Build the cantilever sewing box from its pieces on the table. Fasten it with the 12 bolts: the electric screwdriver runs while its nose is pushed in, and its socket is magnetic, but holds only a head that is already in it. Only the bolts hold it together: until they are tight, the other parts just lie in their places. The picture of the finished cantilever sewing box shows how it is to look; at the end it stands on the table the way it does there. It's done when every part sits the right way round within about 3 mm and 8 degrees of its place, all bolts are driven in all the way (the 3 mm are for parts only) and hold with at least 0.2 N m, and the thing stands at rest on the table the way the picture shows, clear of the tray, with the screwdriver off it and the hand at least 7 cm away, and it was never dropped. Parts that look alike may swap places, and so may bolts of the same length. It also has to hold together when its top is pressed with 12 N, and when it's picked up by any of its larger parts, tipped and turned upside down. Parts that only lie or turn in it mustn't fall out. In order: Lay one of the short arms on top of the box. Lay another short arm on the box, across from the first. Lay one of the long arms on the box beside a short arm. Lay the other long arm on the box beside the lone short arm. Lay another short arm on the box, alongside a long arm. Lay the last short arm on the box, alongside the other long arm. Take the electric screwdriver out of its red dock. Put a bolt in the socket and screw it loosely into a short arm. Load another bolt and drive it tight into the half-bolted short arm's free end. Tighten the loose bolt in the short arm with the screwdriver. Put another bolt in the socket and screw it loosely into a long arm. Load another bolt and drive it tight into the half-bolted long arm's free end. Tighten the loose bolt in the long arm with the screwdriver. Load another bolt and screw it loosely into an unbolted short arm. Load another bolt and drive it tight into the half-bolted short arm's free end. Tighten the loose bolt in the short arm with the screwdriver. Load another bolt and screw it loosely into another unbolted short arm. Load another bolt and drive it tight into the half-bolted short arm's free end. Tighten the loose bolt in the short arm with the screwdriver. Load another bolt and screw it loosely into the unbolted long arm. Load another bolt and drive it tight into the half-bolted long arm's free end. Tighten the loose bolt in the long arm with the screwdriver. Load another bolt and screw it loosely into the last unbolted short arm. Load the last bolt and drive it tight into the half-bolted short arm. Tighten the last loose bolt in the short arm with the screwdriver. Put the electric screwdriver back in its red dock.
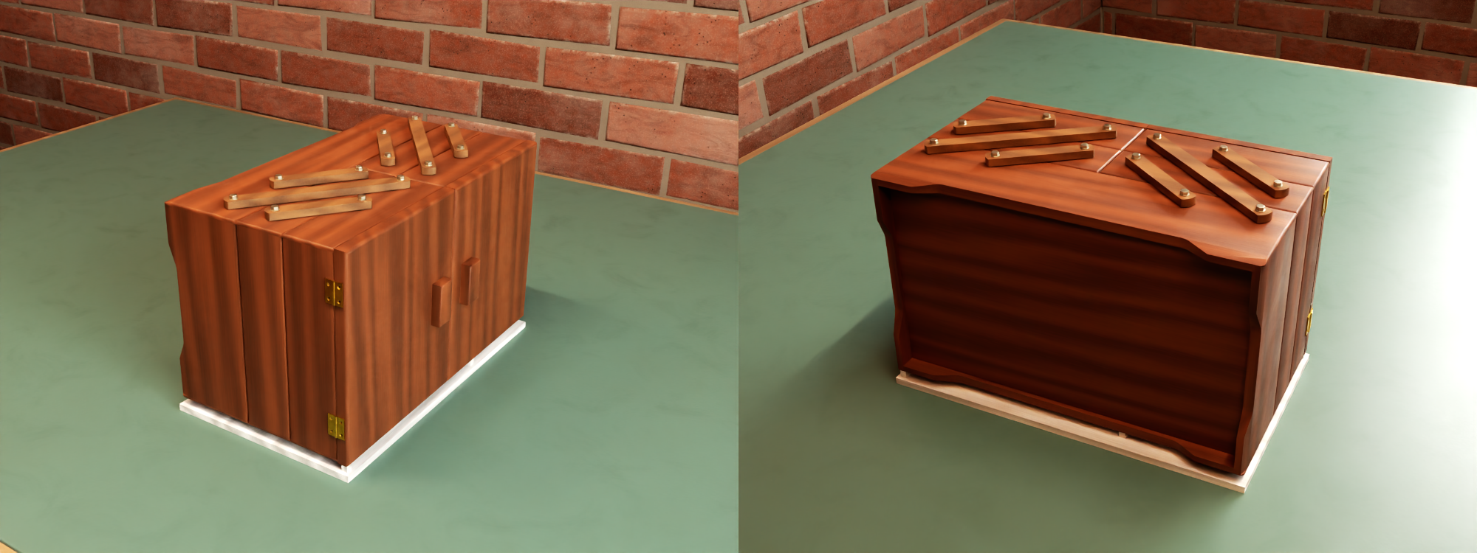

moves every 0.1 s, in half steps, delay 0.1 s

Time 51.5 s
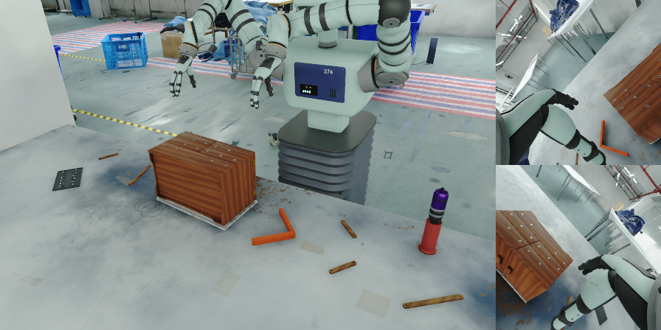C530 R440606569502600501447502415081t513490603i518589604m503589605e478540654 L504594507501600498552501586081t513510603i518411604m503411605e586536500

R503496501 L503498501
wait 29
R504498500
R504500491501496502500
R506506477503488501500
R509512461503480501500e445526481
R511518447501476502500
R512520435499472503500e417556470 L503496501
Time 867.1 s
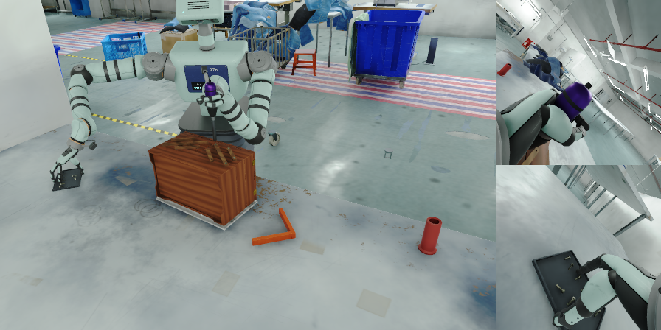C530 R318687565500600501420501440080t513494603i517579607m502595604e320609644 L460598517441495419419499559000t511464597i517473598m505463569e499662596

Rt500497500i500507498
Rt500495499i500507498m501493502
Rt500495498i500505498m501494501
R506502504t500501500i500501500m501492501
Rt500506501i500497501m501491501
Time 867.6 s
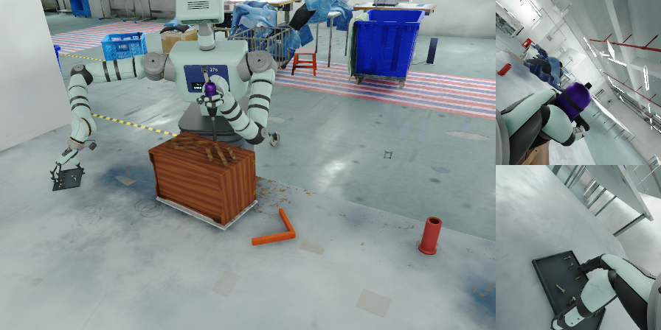C530 R318687565500600500420500440081t513490602i517587605m503595604e320609644 L460598517441495419419499559000t511464597i517473598m505463569e499662596

Ri500496501
Rm501490502
R504494502
hold
hold
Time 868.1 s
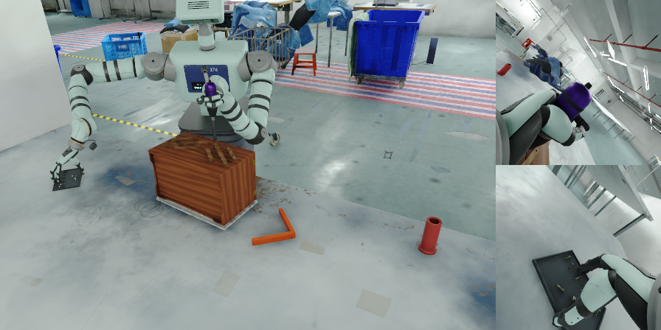C530 R318687565500600501420500440081t513494603i517583606m503595604e320609644 L460598517441495419419499559000t511464597i517473598m505463569e499662596

hold
hold
hold
hold
hold
hold
hold
hold
hold
hold
Li504518486
hold
hold
Li504519485
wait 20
R506500504
R504498504t500500501i500501500m501492502
R504492502t499497500i500505499m501494501
R504488502t499488496i500513494m501502497
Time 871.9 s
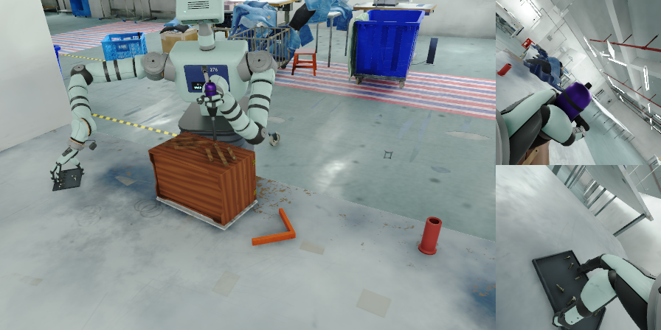C530 R318687565500600501420501440081t513493604i517585605m503595604e320609644 L460598517441495419419499559000t511464596i517473598m505463569e499662596

R504488504500500500500t498485493i500515492m501506494
R502490504500502500500i500511493m500509494
R500492502500506500500i501509494
R498496502500514500500t501498498i501504496m500502499
R496498502500524500500i500502498
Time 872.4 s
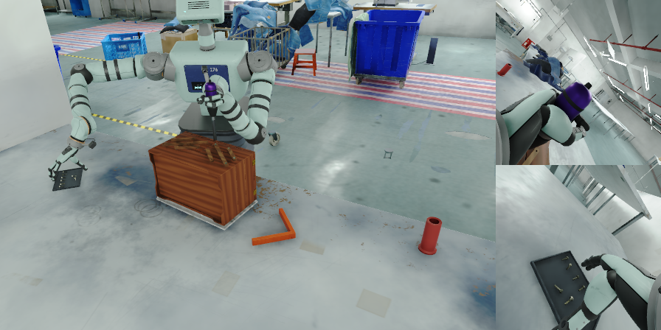C530 R318686565501600501417501445081t512479597i518600598m503601598e320609643 L460598517441495419419499559000t511464596i517473597m505463569e499662596

R494500502498532502500
R494500502498534502500
R494500502500528500500
R498502502500522500500
R498506504500514502500 Li504518486
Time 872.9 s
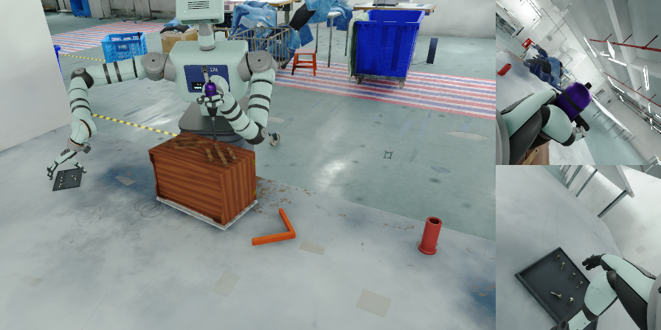C530 R316687565501600500405501469081t513479597i517600597m504601599e321612639 L460598517441495419419499559000t511464596i517473597m505463569e499662596

R500508504
R502508502
R502506502 Li504519485
hold
hold
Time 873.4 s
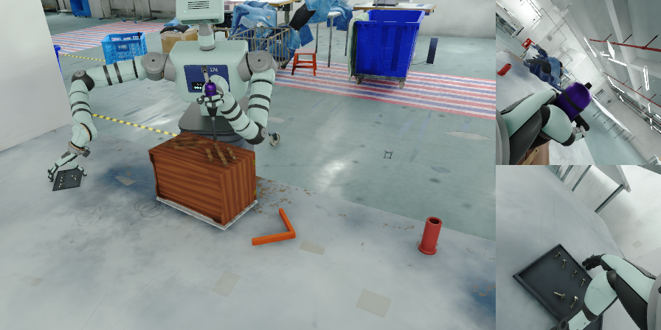C530 R316690565500600500404500471081t513479597i517600597m504601599e322614638 L460598517441495419419499559000t511464596i517472598m505463569e499662596

Rt500500501i500499501m500499501
Rt500502502m500499500
Rt500507503i500495502m500497501
Rt500516506i500490504m500494502
Rt501523507i500486505m500492503
Ri500489504m500493502
Rt501518504i500490503
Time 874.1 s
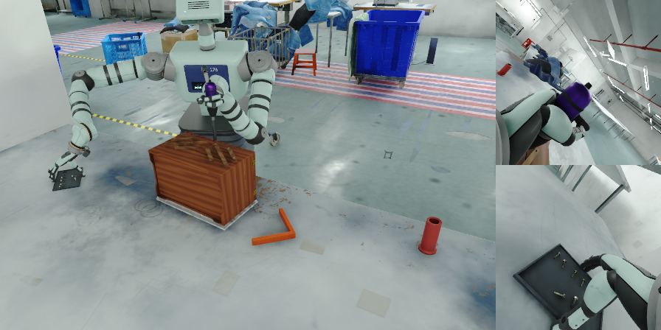C530 R316689565500600500404500471081t512488601i517593601m504594601e322614638 L461598517441495419419499559000t511464596i517473598m505463569e499662596

Rm500496501
Rt500515503
Rt500512503i500492503m500497502
Rt500510502i500493502
Rt500516503i500490504m500496502
Rt500513503i500492503m500497501
Rt500514503i500490503m500495501
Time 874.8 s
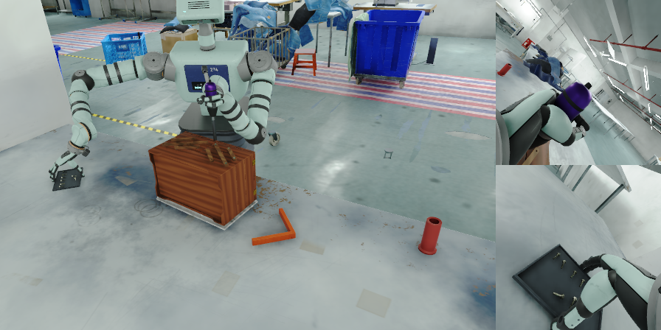C530 R316689565500600500404500471081t513488602i518592602m504593602e322614638 L460598517441495419419499559000t511464596i517473598m505463569e499662596

Rt500521503i500486503m500493501
Rt500522503
Rt500523503i500485504m500493502
hold
hold
hold
hold
Rm500492501
hold
Rt500518502i500487503m500493501
Rt500516502
Rt500515502
Rt500518502i499484504
Rt500520502i499483504m500491501
Rm500491502
hold
hold
Li504518486
hold
hold
Ri500482504 Li504519485
Rt499520502
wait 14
Rt499519502i500481504
hold
hold
Rm501492501
hold
hold
hold
R502502502
R506502504
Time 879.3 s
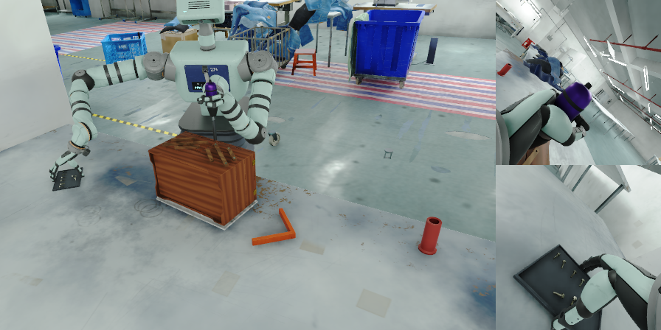C530 R316689565500600500404500471081t512490603i518593602m504593603e322614638 L461598517441495419419499559000t511464596i517473598m505463569e499662596

R508502504
R512502505i500480505
R514506505t500514502i500483505
R512508505t501521503i500484505m499488504
R514508507
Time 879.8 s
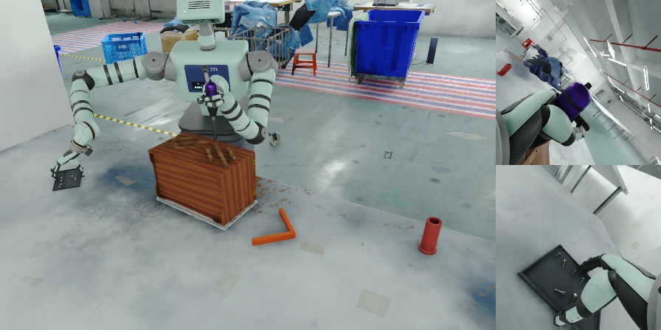C530 R318688566498600500404498472081t512496604i518590603m504594602e322614638 L461598517441495419419499559000t511464596i517473597m505463569e499662596

R518508507t501516503i500484505
R516508507t501509502i500496501m500484503
R516510507t501503501i500498501m500483503
R498498500500500500500t501498500i500501500m500483503
Li504518486
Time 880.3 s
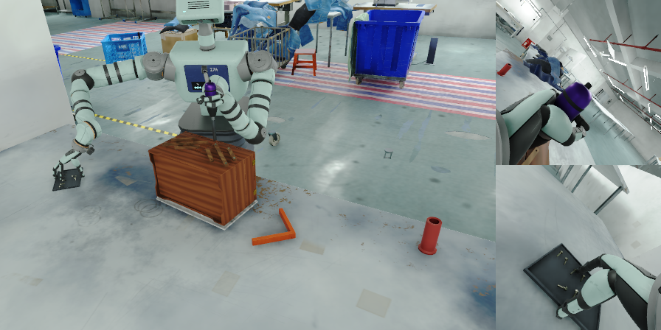C530 R320688566500600500404500471075t512502606i518580607m504600603e321613638 L460598517441495419419499559000t511464596i517473597m505463569e499662596

hold
Rm500487502
R506498502500500500500 Li504519485
hold
Rt500501500i500502499m500488502
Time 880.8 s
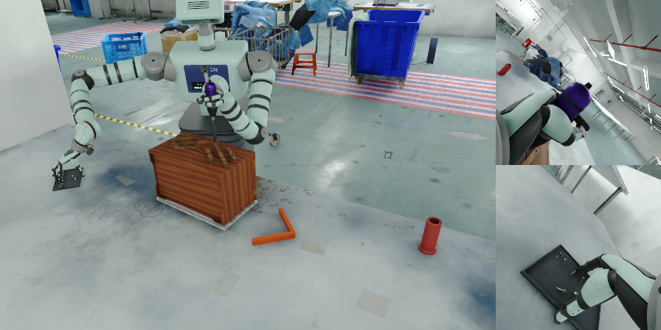C530 R319688566498600500404498471078t512498606i518581607m503596603e321613638 L460598517441495419419499559000t511464596i517473598m505463569e499662596

R506498504t501500500
Rt500499500i500503499
Rm500489502
Rt500499500i500505499
Rt500499500
Rt500498500
hold
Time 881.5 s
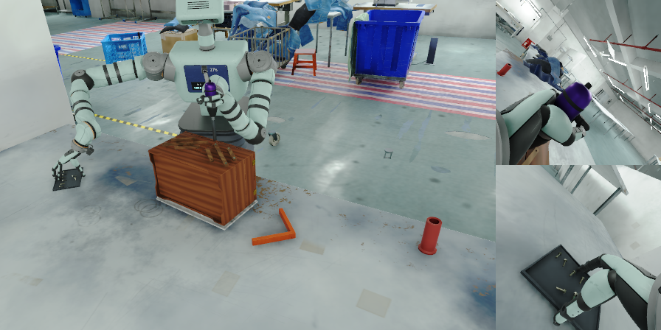C530 R319688566498600500404498471081t512495605i518584606m503596603e321613638 L460598517441495419419499559000t511464596i517473598m505463569e499662596

Rt500496499i500503499m500490502
Rm500489502
Rm501487502
Rm501485502
Rm501484502
Rm500482503
Rm500481503
Rm500480502
Rm500478502
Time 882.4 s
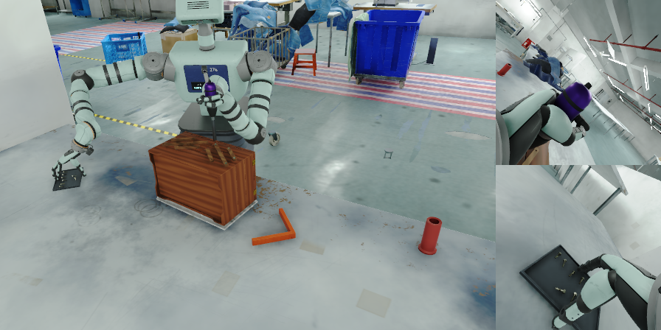C530 R319688566498600500404498471081t512492604i517585605m503595604e321613638 L460598517441495419419499559000t511464596i517473598m505463569e499662596

Rm500477502
Rm501477502
Rm501477501
Rm501477501
Rm500477500
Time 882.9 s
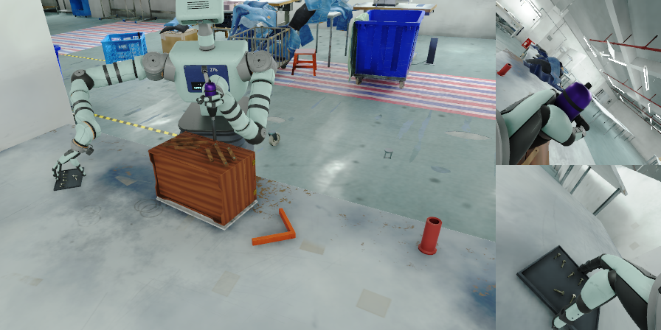C530 R318688566498600500404498471081t512491604i517585605m504591605e321613638 L460598517441495419419499559000t511464596i517473598m505463569e499662596

Rt501500500m500477500
Rm500476500
R508494504i500502499
hold
Ri501504499m501477500
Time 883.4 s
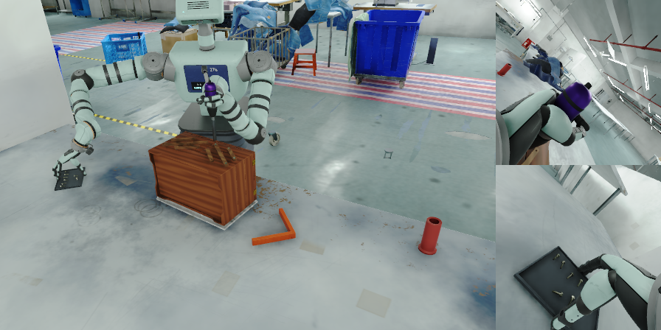C530 R318687566498600500404498471081t513489603i517584606m503587605e321613638 L460598517441495419419499559000t511464596i517473597m505463569e499662596

hold
Rt500503501i501505498m501479499
Ri500502499m501480499
Rt500504501m501481499
R508504502t500505502i500501500
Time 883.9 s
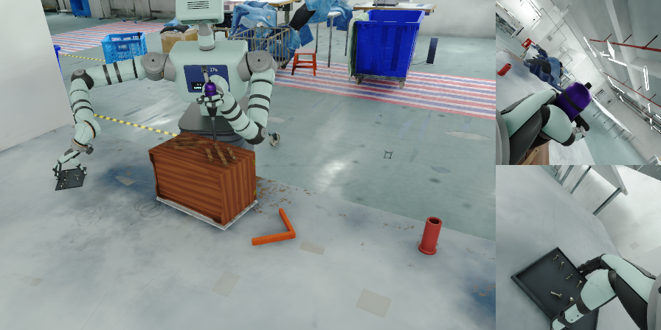C530 R319687566498600500404498471081t513489603i518586605m503585606e321613638 L460598517441495419419499559000t511464596i517473597m505463569e499662596

Rm501482499
Rt499506502m501483500 Li504518486
R508498502t499507502m501483500
R506494504500498498500m501484500
R506486508500494498500t500507502 Li504519485
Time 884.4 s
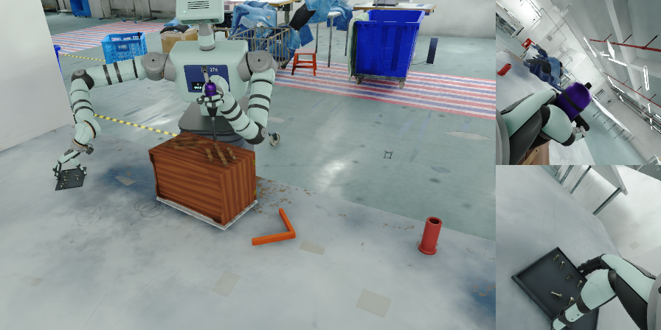C530 R319687566499600500404499471081t513490603i518588605m503585606e321613639 L460598517441495419419499559000t511464596i517473598m505463569e499662596

R505478512500486500500m502485500
R501476516500478500500t500503501m501498500
R497476520500472500500t500498499m500513500
R493478520500468500500t500496499m499515500
R493480518500470500500m499512499
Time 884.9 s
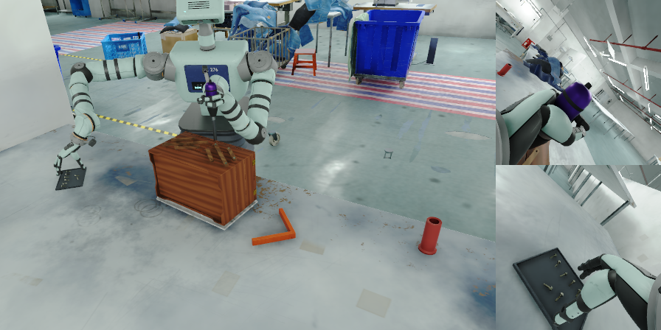C530 R318682570499600500413499450078t513494604i518588605m504582606e319606647 L460598517441495419419499559000t511464596i517472598m505463569e499662596

R497482514498478500500
R501486510500486500500
R502490506500492500500
hold
hold
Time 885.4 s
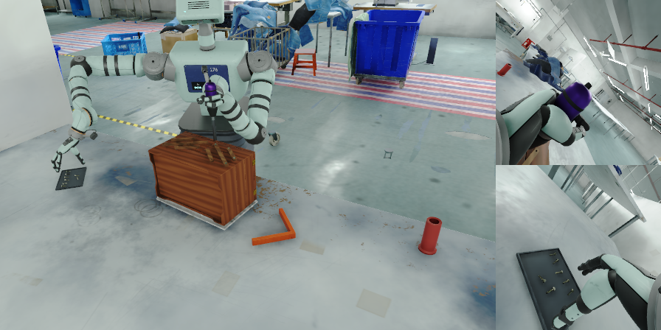C530 R317680572499600499420499440081t513492604i518588605m504588605e318602651 L460598517441495419419499559000t511464596i517473598m505463569e499662596

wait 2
Rt500499500i499500500m500492500
Ri497501500m500472494
Rt500498499i496501499m501455475
Ri496501499m501458462
Rm502476467
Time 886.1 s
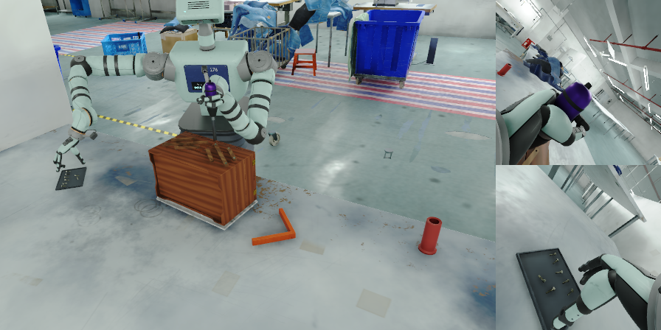C530 R317680572499600499420499440063t513490603i514586605m504544584e318602651 L460598517441495419419499559000t511464596i517473598m505463569e499662596

Rt500499500
Rm500498494
Rm500499495
hold
hold
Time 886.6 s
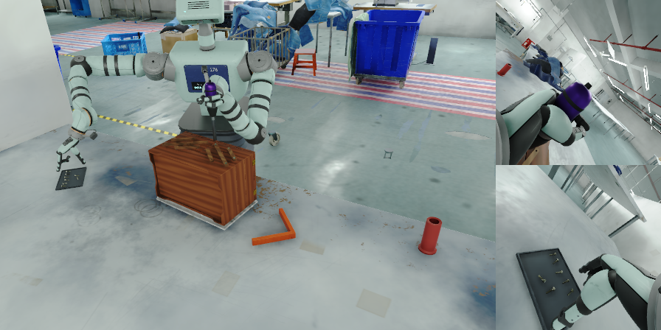C530 R317680572499600499420499440059t513489603i513585605m505536563e318602651 L460598517441495419419499559000t511464596i517473598m505463569e499662596

hold
hold
hold
hold
hold
hold
hold
hold
hold
hold
hold
hold
Li504518486
hold
hold
Li504519485
hold
hold
hold
hold
hold
hold
hold
hold
hold
hold
hold
hold
hold
hold
hold
hold
hold
hold
hold
Li504519485
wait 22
Lt515484494
hold
hold
hold
hold
hold
hold
hold
hold
hold
Li504518486
hold
hold
Rt500499500i500505499m500501501 Li504519485
Rt500495498i501511496m500504510
Rt499488494i502516492m499523530
Rt500483489i504518489m498555533
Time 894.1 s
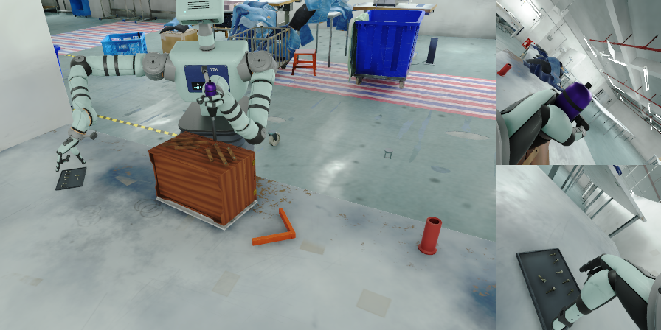C530 R317680572499600499420499440066t513487602i514592603m505538568e318602651 L460598517441495419419499559000t511464596i517473598m505463569e499662596

Rt499485489i504515489m499568519
Ri503511491m500552502
Rt498495495i501507493m500526494
Rt499498497m500511494
hold
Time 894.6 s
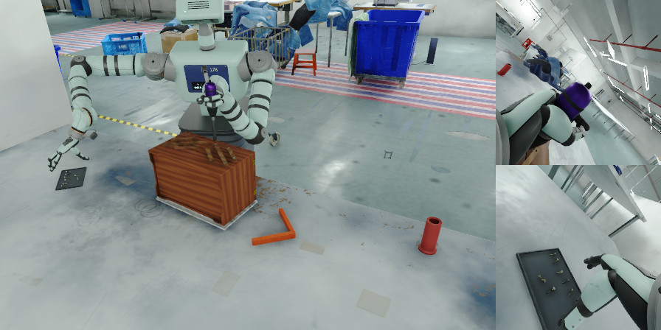C530 R317680572499600499420499440081t511470590i517609593m503606594e318602651 L460598517441495419419499559000t511464596i517473598m505463569e499662596

R502496502500502500500t502501501i500493504m500499502
R502500498500508500500t502507506m500496504
R502504492500514498500t501504504
R503508486500524498500t501504503i500495503m500495504
R507512482500532500500m500495504
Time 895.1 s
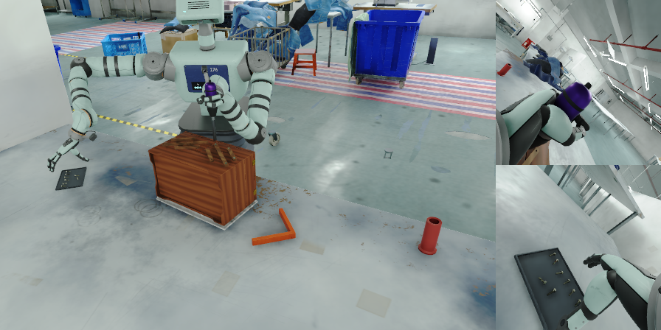C530 R317681570500600499415500447081t512474594i517603596m503606595e319605647 L460598517441495419419499559000t511464596i517473598m505463569e499662596

R507514482500534500500t500501501
R505512482500534498500t500502502
R505512486500528500500t500503502
R505510490500518500500i500501500m500499500
R504510498500508500500t500505503i500496503m500497501
